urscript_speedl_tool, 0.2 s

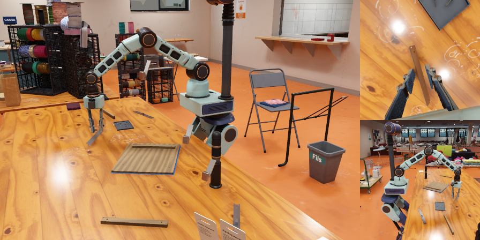R -461 574 1619, 0 100 0, 100 0 -8, 34. Base. Camera 620, -1 31 95, 100 2 0

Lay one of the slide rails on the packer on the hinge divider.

speedl(in_tool([0.000, 0.007, 0.041, 0.02, -0.01, 0.00]), a=5)
rq_move(192)
set_base([0.000, 0.000, 0.00])
